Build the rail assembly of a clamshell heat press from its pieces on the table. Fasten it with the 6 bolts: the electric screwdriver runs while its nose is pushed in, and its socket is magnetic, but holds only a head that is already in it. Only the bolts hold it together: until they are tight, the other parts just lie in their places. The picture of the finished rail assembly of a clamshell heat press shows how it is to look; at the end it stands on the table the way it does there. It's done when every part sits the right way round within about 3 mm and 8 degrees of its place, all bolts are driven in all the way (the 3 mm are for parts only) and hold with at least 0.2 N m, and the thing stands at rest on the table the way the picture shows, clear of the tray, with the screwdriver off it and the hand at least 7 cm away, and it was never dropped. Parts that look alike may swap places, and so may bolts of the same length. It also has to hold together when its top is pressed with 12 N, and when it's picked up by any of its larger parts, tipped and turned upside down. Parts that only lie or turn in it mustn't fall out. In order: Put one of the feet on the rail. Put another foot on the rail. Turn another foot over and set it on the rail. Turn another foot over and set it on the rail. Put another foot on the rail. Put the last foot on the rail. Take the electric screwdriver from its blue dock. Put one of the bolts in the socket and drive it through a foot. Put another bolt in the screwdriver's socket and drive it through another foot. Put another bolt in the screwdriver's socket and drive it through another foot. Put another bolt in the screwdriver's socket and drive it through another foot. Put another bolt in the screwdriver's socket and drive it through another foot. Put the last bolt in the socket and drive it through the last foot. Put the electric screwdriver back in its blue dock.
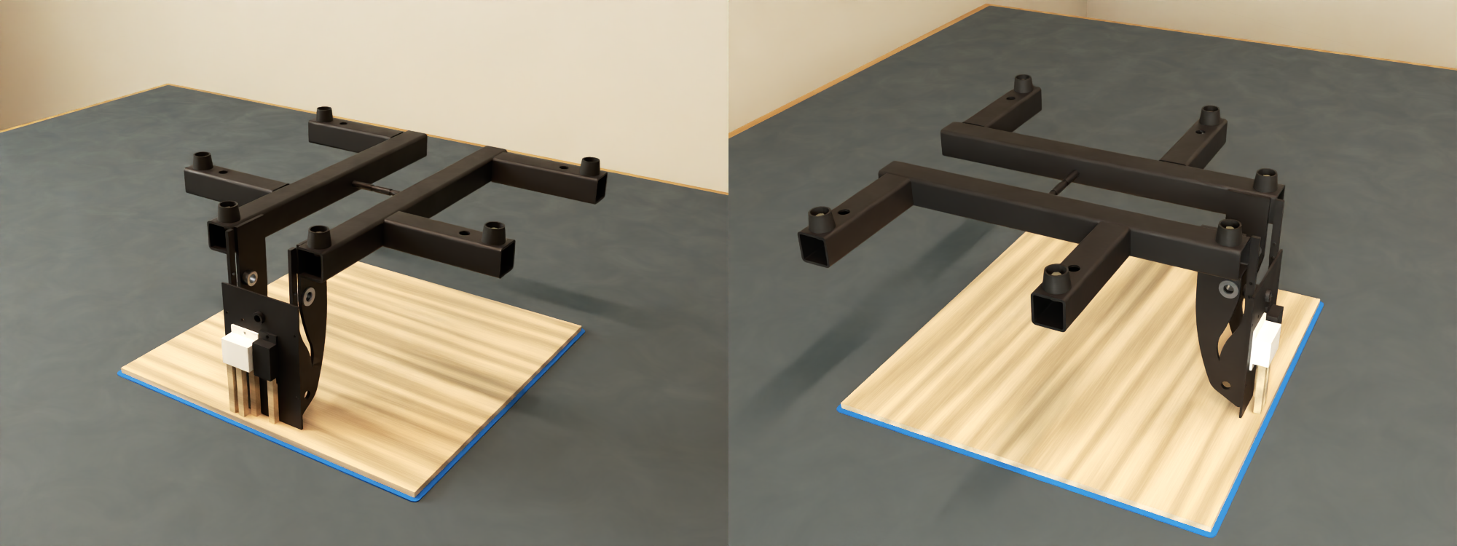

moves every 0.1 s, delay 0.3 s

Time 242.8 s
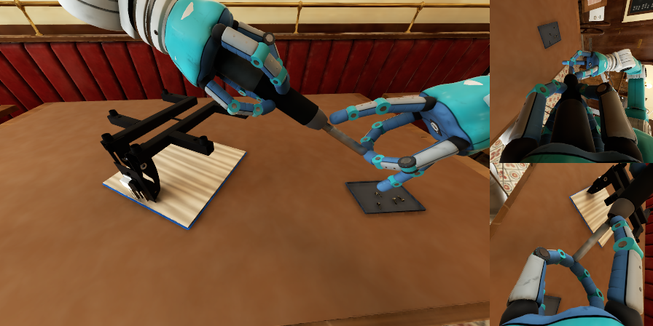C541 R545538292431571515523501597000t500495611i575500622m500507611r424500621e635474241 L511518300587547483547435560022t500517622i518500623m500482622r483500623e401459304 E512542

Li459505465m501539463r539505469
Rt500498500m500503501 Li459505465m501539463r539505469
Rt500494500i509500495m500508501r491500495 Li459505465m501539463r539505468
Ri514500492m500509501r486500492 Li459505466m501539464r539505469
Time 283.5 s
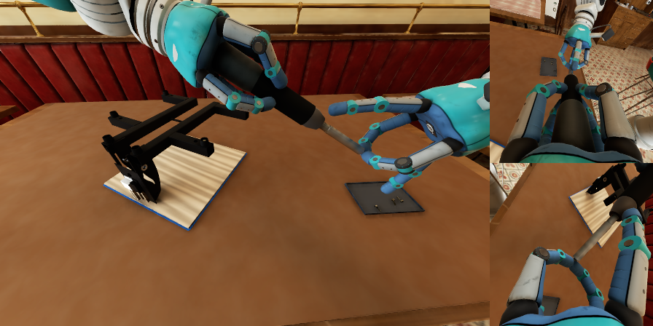C541 R545539293431571515522501598000t500495611i587500615m500505611r413500616e634476241 L510518300587545480529421447022t500517623i517500623m500482622r482500623e396470303 E512542

Rt500504497i498500502m500492494r502500501 L501499498t500470478i459502464m498538469r542502462
Rt500505497i496500502m500491493r503500502 L502500498i459502464m498538469r542502462
Rt500505496i497500502m500490492r503500502 Li459502464m498538469r542502462
R498498500i499500500m500491493r503500502 Li459502464m498538469r542502462
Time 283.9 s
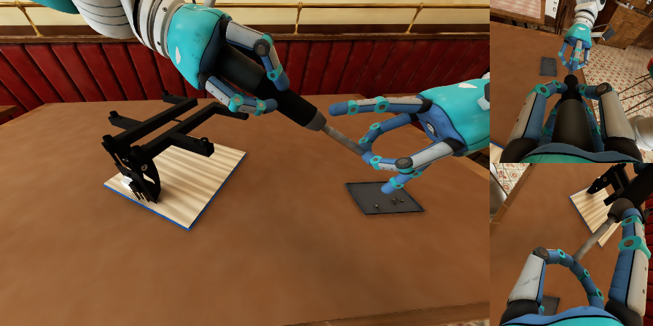C541 R545539293431571515522501598000t500495611i587500616m500505611r414500616e634476241 L511518300587545480529421447022t500517622i517500623m500482622r482500623e397470303 E512542

Rt500502498i502500499m500496497r501500500 Li459502464m498538469r542502462
Rt500499500i502500499m500501500r498500499 Li459502464m498539469r542502462
R498497499t500498500m500502500 Li459502464m498538469r542502462
Rt500498500 Li459502464m498538469r542502462
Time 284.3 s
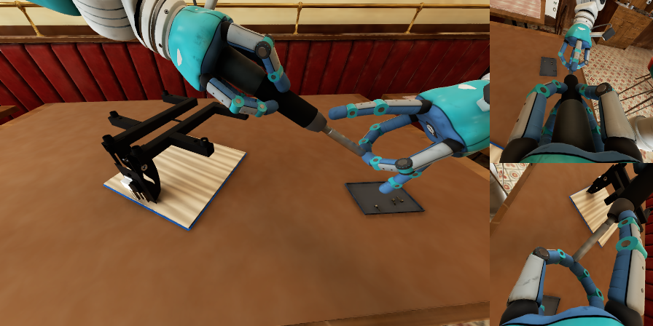C541 R545539293431571515522501598000t500495611i585500617m500505611r417500618e634476241 L511519300587545480529421447022t500517622i517500623m500482622r482500623e397470303 E512542

Li459502464m498539469r542502463
Rm500502501 Li459502464m498539469r542502463
Rt500498501 Li459502464m498538469r542502462
Rt500496501m500504501 Li459502464m498538469r542502462
Rt500492501i504500497m500509501r495500497 Li459502464m498538469r542502462
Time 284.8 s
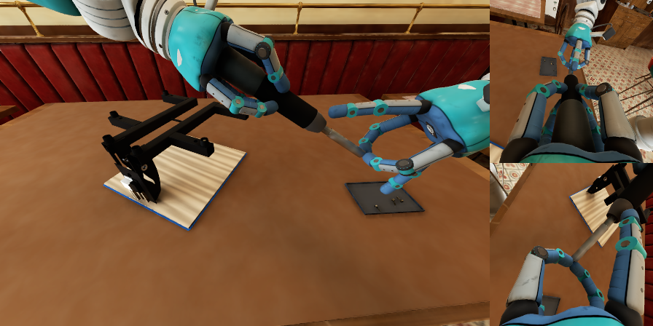C541 R545539293431571515522501598000t500493610i586500616m500507610r414500617e635476241 L511519300587545480529421447022t500517622i517500623m500482622r482500623e397470303 E512542

Rt500491501i507500495m500510501r493500494 Li459502464m498538469r542502462
Rt500496501i508500494m500510502r492500494 L501498498i459502464m498539469r542502462
Ri506500495m500503501r494500495 Li459502464m498539469r542502462
Rt500502500i504500497m500499500r495500496 Li459502464m498538469r542502462
Rm500497500 Li459502464m498538469r542502462
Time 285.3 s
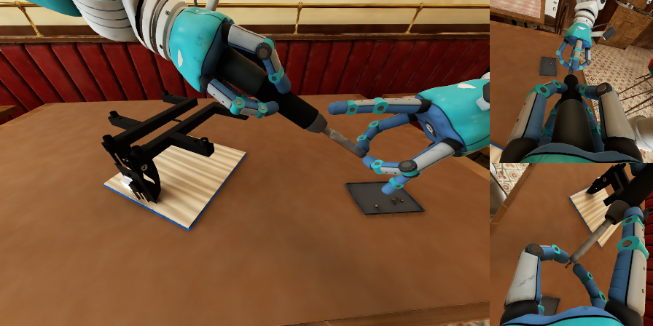C541 R545539293431571515522501598017t500485611i592500612m500515611r409500613e634476241 L512519300587545480529421447022t500517622i517500623m500482622r482500623e398470303 E512542

Ri503500497r498500498 Li459502464m498538469r542502462
Ri502500498 Li459502464m498539469r542502462
Ri501500499 Li459502464m498539469r542502462
Rr497500498 Li459502464m497538469r542502462
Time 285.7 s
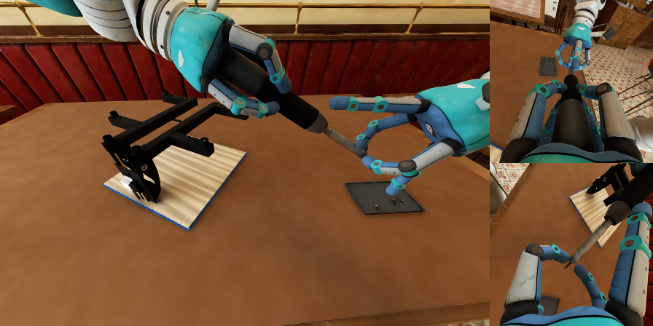C541 R545539293431571515522501598015t500487611i595500610m500514611r405500610e634476241 L512519300587545480529421447022t500517622i517500623m500482622r482500623e398470303 E512542

Li459502464m497538469r542502462
Rr498500498 Li459502464m497538469r542502462
Li459502464m497538469r542502462
Li459502464m497538469r542502462
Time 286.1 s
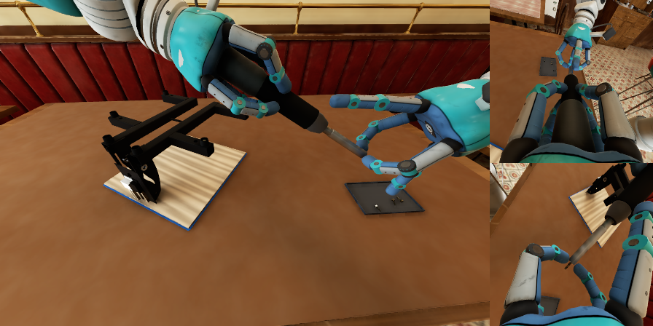C541 R545539293431571515522501598014t500487611i596500608m500514611r404500609e634476241 L512519300587545480529421447022t500517622i517500623m500482622r482500623e398470303 E512542

Li459502464m497538469r542502462
Li459502464m497538469r542502462
Li459502464m497538469r542502462
Li459502464m497538469r542502462
Li459502464m497538469r542502462
Li459502464m497538469r542502462
Li459502464m497538469r542502462
Li459502464m497538469r542502462
Li459502464m497538469r542502462
Li459502464m497538469r542502462
Li459502464m497538469r542502462
Li459502464m497538469r542502462
Li459502464m497538469r542502462
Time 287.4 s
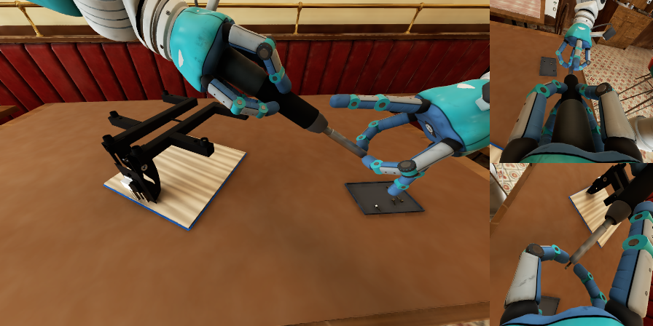C541 R545539293431571515522501598014t500487611i596500608m500514611r404500608e634476241 L512519300587545480529421447022t500517622i517500623m500482622r482500623e398470303 E512542

Li459502464m497538469r542502462
Li459502464m497538469r542502462
Li459502464m497538469r542502462
Li459502464m497538469r542502462
Li459502464m497538469r542502462
Li459502464m497538469r542502462
Li459502464m497538469r542502462
Li459502464m497538469r542502462
Li459502464m497538469r542502462
Li459502464m497538469r542502462
Li459502464m497538469r542502462
Li459502464m497538469r542502462
Li459502464m497538469r542502462
Li459502464m497538469r542502462
Li459502464m497538469r542502462
Li459502464m497538469r542502462
Li459502464m497538469r542502462
Li459502464m497538469r542502462
Li459502464m497538469r542502462
Li459502464m497538469r542502462
Li459502464m497538469r542502462
Li459502464m497538469r542502462
R503494498 L495495500i459502464m497538469r542502462
R508489497 L489492501i459502464m497538469r542502462
R515486496498502498500 L478486503501500503500i459502464m497538469r542502462
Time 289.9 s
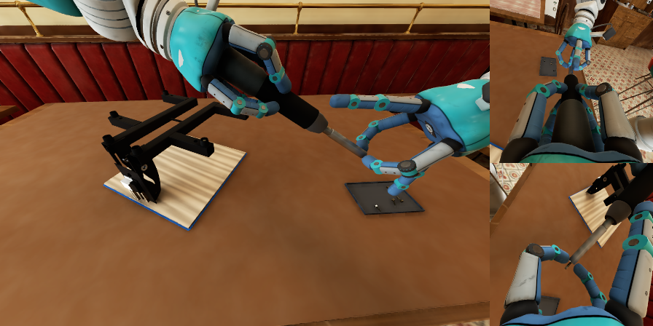C541 R545539293431571515522501598014t500487611i596500608m500514611r404500608e634476241 L512519300587545480529421447022t500517622i517500623m500482622r482500623e398470303 E512542

R522486496495505497500 L468480504502500508500i459502464m497538469r542502462
R531493501488512495500 L461475506503500514500i459502464m497538469r542502462
R540504506481519491500 L458474505504500519500i459502464m497538469r542502462
R542515509477526488500 L457473506505500523500i459502464m497538469r542502462
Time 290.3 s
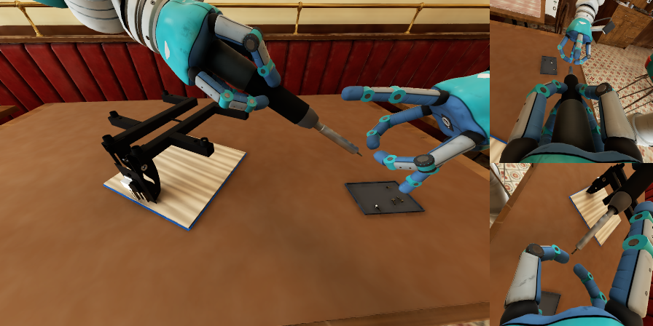C542 R550535292433572515524502597014t500487611i596500608m500514611r404500608e637471237 L505515301585548481532422446022t500517622i517500623m500482622r482500623e390463299 E512542

R541522510476532486500 L455473506505500526500i459502464m497538469r542502462
R537528510477535485500e491491516 L454473505506500528500i459502464m497538469r542502462e495458480
R534532510479537484500 L454474504506500529500i459502464m497538469r542502462
R531535509482538483500 L455477504506500529500i459502464m497538469r542502462
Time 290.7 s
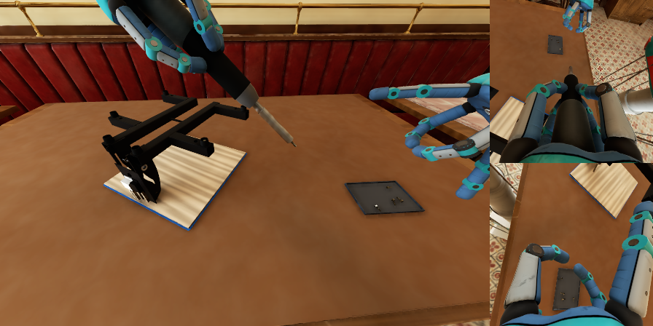C541 R567539294448585512555523580014t500487611i596500608m500514611r404500608e637466237 L486506305567572485553439441022t500517622i517500623m500482622r482500623e384442290 E512542

R530538507484539482500 L457481504505500527500i459502464m497538469r542502462
R528538507488537483500 L462488505505500523500i459502464m497538469r542502462
R526538507492534484500 L467497505504500519500i459502464m497538469r542502461
R520535504495527487500 L475507503503500514500i459502464m497538469r542502461e503496498
